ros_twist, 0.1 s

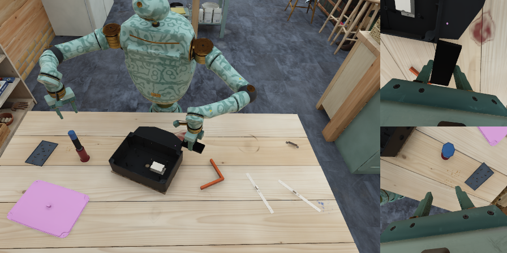R 497 -308 260, 0 0 -100, 78 -63 0, 56. L 437 289 149, -2 0 -100, -98 20 2, 50. Base. Camera 1119 397 1083, -64 -12 -76, -23 97 4

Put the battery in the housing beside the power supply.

right_twist: {linear: {x: 0.000, y: 0.000, z: 0.000}, angular: {x: 0.00, y: 0.00, z: 0.00}}
right_gripper: {position: 0.056}
left_twist: {linear: {x: 0.066, y: -0.201, z: -0.012}, angular: {x: -0.02, y: -0.01, z: 0.09}}
left_gripper: {position: 0.039}
cmd_vel: {linear: {x: 0.000, y: 0.000}, angular: {z: 0.00}}
